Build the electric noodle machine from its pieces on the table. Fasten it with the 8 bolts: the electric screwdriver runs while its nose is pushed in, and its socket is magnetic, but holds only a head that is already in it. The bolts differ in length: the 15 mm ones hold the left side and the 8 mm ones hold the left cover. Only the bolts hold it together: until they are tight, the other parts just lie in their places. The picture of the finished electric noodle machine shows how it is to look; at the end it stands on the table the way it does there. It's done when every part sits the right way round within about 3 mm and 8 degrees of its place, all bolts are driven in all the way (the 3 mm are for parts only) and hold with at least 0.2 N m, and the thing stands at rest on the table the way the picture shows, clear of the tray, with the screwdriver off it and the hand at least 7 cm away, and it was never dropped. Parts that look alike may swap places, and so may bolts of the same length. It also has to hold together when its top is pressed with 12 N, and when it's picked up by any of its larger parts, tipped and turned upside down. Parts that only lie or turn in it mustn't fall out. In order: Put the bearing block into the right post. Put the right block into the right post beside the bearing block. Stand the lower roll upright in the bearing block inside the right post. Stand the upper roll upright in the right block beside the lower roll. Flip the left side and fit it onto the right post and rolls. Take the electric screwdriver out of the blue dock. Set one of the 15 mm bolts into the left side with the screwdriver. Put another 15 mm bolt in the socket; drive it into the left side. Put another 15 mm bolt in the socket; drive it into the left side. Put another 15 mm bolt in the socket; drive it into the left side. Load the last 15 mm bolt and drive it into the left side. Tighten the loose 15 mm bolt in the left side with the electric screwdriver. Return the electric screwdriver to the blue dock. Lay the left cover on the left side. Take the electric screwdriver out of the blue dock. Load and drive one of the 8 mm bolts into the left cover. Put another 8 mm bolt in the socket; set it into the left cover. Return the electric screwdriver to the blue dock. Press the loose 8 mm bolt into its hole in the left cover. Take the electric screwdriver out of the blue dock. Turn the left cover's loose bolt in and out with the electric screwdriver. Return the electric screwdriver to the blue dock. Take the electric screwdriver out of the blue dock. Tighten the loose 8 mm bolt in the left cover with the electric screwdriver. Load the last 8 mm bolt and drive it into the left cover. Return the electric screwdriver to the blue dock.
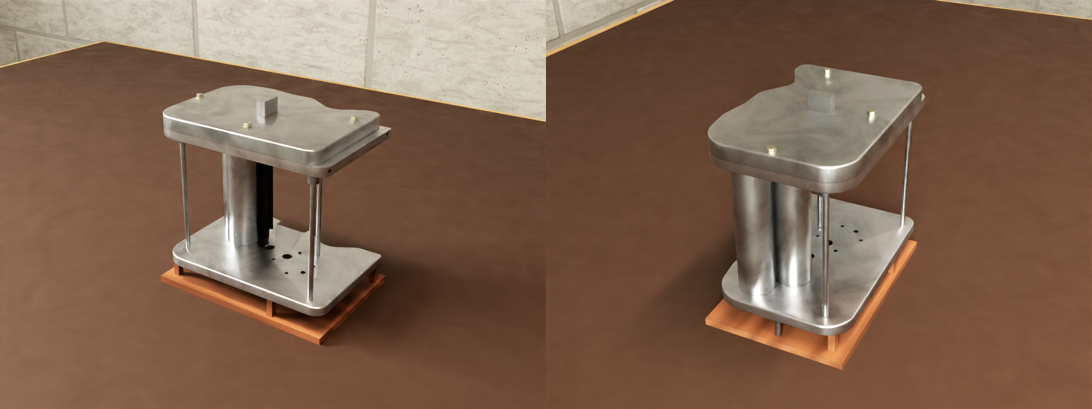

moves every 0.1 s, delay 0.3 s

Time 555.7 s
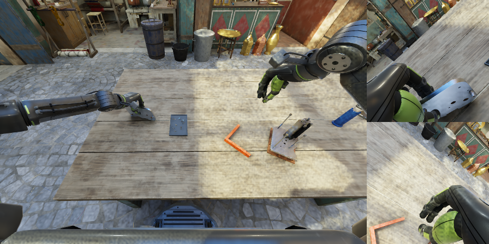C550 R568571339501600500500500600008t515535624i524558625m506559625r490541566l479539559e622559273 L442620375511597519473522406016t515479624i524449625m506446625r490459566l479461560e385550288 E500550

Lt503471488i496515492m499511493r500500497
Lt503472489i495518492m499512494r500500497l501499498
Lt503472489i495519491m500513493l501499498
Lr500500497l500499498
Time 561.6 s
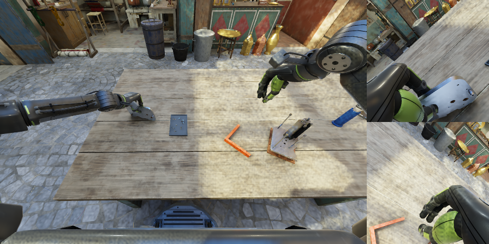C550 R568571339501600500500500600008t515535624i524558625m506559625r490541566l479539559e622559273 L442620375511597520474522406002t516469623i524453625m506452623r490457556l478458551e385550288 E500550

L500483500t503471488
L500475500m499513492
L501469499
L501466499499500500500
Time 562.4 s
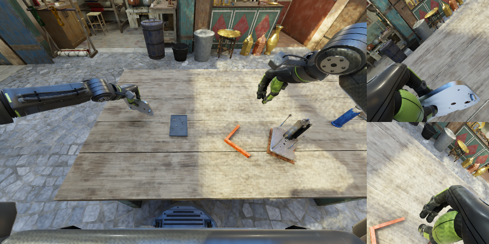C550 R568572339501600500500500600008t515535624i524558625m506559625r490541566l479539559e623559273 L442607375511598519473521406002t514470623i523454624m506451624r490457556l478458551e384543287 E500550

L506477495492495497500
L507483493490494496500t505470488
L507489491487493495500
L508491490485491494500
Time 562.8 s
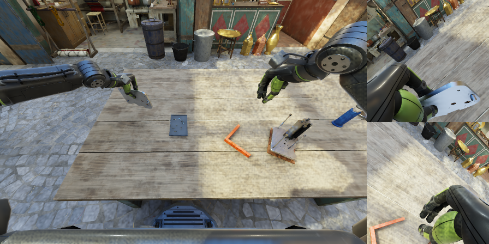C550 R568571339501600500500500600008t515535624i524558625m506559625r490541566l479539559e623559273 L442594375513598514477517404002t514470623i523454624m506451624r490457556l478458551e384536285 E500550

L509493490485491494500
L509494490485491495500e511492508
L509494491485491495500
L509493490485491494500
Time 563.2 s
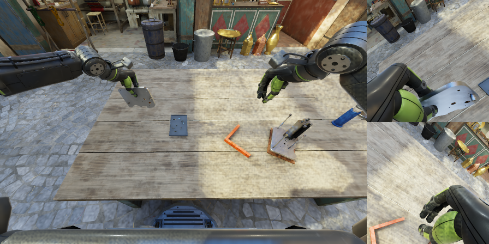C550 R568571339501600500500500600008t515535624i524558625m506559625r490541566l479539559e623559273 L446590371520598497489499401002t514470623i523454624m506451624r490457556l478458551e387532287 E500550

L509493489485491494500t506470488
L508494490485491494500
L508494490485492494500m498513491
L508493491484492494500
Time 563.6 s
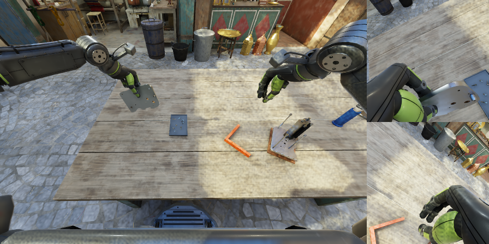C550 R572574339501600500499500600008t515535624i524558625m506559625r490541566l479539559e626562274 L454591366530593479502477403002t514470623i523454624m506451624r490457556l478458551e394533290 E500550

L508493491485491495500
L507493490485491495500e509497506
Re500497500 L507493490485491494500m498513492
L508492491485491494500
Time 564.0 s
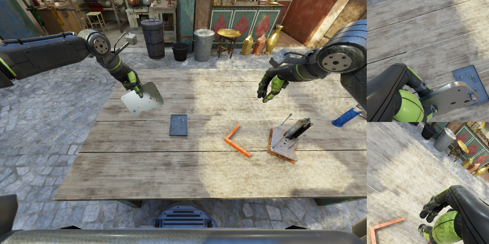C550 R572574339501600500499500600008t515535624i524558625m506559625r490541566l479539559e626562274 L458589362542583463510455411002t515470623i523454624m507451623r490457556l478458551e398533293 E500550

L508493490485491494500
L508494490484491494500m499513491
L507495490484491494500
L507495490485492494500t507470487
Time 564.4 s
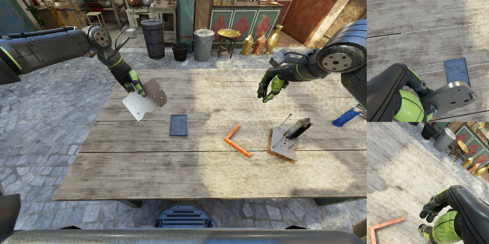C550 R568571339501600500500500600008t515535624i524558625m506559625r490541566l479539559e623558273 L458583358554570453517436425002t515470623i523454624m506451623r490457556l478458551e397529295 E500550

L506496491485492494500
L504497493485491495500
L502498494485491495500
L501499496485491494500
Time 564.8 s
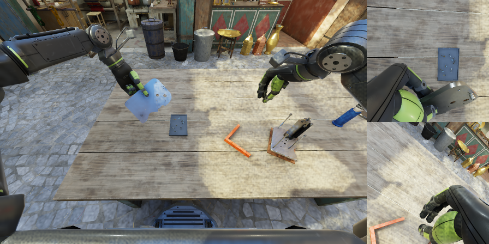C550 R572574339501600500499500600008t515535624i524558625m506559625r490541566l479539559e627561274 L466583353566553447519419444002t515470623i523454624m505452623r490457556l478458551e402534297 E500550

L500500497485491494500e503508505
L500500497485491494500
L499500497486492494500
L499501497487493495500
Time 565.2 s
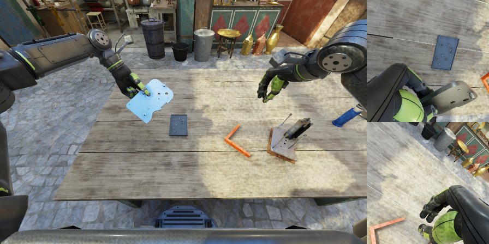C550 R572574339501600500499500600008t515535624i524558625m506559625r490541566l479539559e627561274 L467583352577535447518408466002t515470623i523454624m505452623r490457556l478458551e403537299 E500550

L499499498490494496500e500514502
L499499498493496497500
L499499498496498498500
hold
